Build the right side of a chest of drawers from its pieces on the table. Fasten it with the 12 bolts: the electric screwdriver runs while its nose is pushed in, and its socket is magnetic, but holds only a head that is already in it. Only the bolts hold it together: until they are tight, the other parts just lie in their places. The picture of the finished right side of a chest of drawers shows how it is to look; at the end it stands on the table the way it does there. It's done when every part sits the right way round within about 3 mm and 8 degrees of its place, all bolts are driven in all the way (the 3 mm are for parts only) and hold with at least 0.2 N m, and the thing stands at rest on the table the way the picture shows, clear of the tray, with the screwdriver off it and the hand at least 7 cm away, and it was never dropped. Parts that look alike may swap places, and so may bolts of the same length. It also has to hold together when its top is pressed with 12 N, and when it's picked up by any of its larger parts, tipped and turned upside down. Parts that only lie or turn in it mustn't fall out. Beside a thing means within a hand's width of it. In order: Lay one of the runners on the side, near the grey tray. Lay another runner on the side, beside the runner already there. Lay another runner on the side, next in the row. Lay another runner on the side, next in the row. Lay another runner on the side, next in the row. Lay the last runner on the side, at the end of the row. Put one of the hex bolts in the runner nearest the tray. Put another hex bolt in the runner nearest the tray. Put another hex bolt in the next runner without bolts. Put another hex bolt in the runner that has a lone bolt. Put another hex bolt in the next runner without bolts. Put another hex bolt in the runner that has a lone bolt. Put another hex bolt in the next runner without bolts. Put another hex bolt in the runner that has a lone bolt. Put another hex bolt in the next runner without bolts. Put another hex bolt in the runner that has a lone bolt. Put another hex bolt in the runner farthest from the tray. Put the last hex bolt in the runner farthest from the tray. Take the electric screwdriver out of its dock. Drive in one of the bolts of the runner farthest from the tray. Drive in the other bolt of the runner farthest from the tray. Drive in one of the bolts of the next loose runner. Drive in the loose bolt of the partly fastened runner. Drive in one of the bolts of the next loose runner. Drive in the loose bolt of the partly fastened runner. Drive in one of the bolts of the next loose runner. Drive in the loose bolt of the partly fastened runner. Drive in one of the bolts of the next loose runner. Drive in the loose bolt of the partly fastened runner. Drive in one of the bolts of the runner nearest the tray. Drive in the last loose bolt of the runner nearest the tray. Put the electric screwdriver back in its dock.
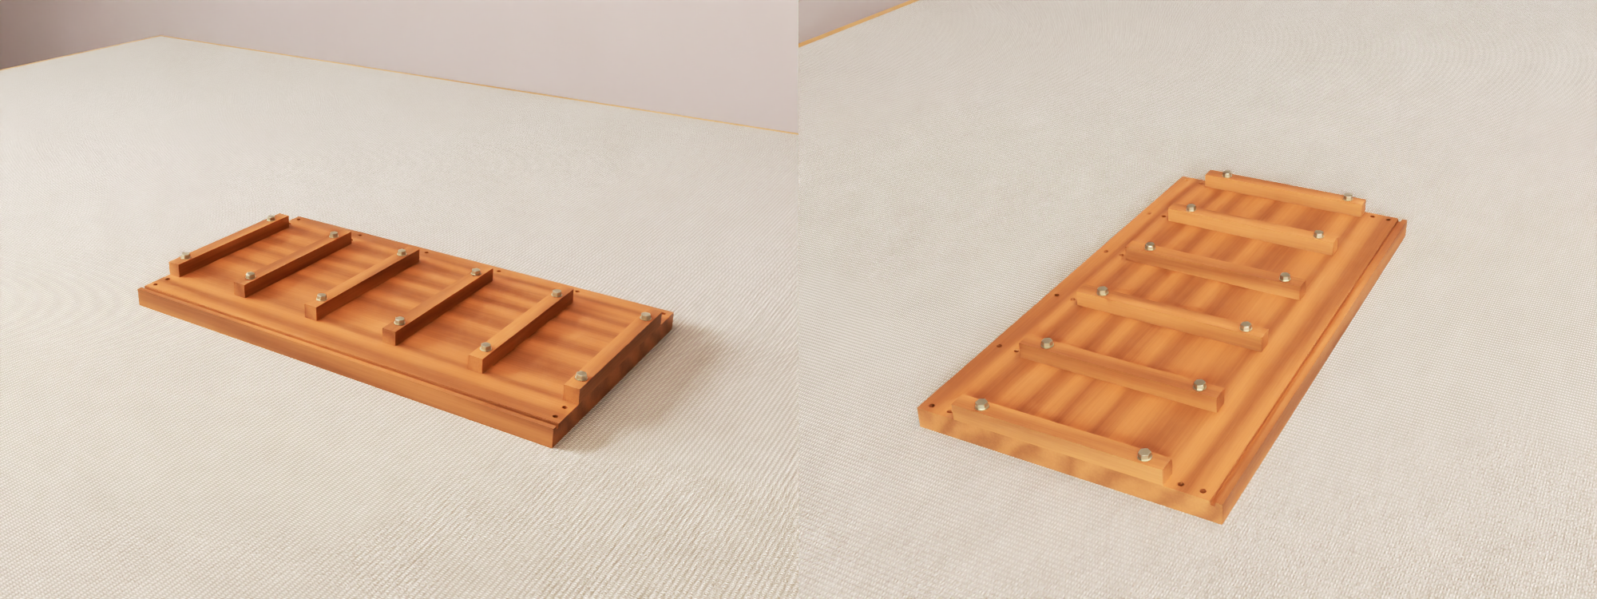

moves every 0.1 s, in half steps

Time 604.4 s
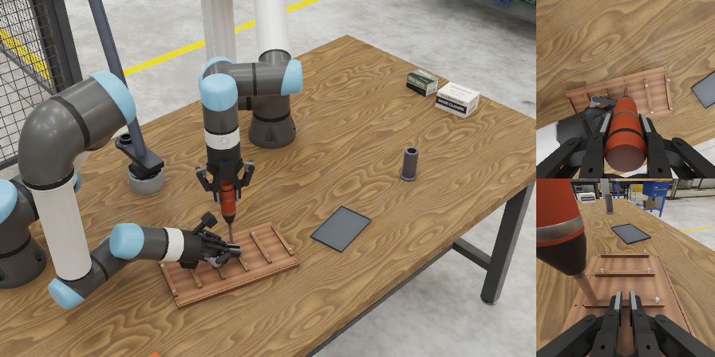C538 R475771527580549535540500408010 L472737538500600499599500517037

hold
hold
hold
hold
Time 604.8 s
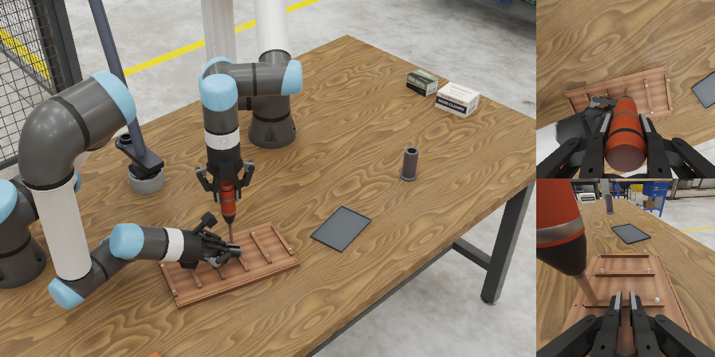C538 R475771527580549535540500408010 L472737538500600499599500517037

hold
hold
hold
hold
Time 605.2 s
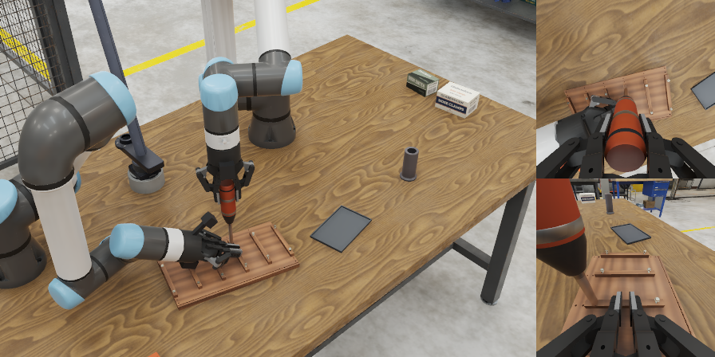C538 R475771527580549535540500409010 L472737538500600498598500518037

hold
hold
hold
hold
